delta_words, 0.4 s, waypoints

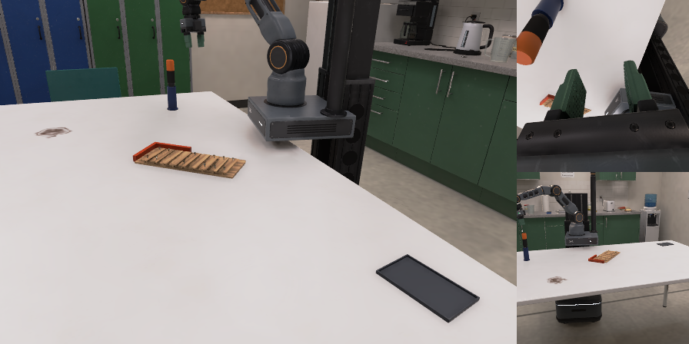R -268 195 1762, 9 99 -13, 79 0 61, 48. Base. Camera 469, 1 41 91, 100 -3 0

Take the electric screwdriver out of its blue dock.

R right 12 away 15 cw 2 B544503589
